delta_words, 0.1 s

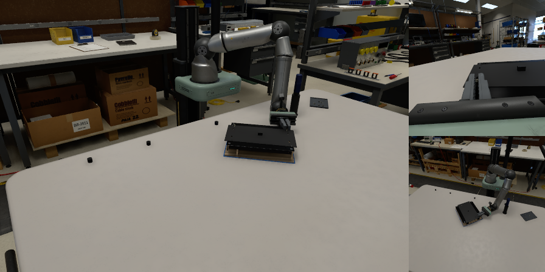R 346 512 1084, -7 -3 -100, -100 0 7, 6. Base. Camera 576, 0 46 89, 100 -1 0

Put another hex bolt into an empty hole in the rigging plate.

R left 1 cw 1 open 14
